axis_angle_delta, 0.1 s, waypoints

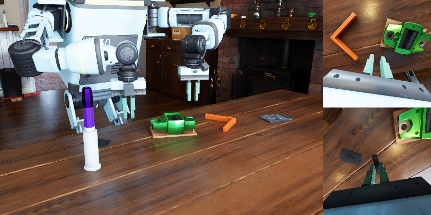R 485 -127 104, -4 2 -100, 43 90 0, 13. L 462 172 115, 0 -1 -100, -43 -90 1, 19. Base. Camera 1343 -588 405, -79 55 -28, 57 82 0

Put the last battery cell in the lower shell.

right position: 0.0 0.0 0.0; gripper: 0.9
left position: 0.0 0.0 0.0; rotation: 0.99 0.14 -0.04 0.4
base: 0.0 1.3 0.0
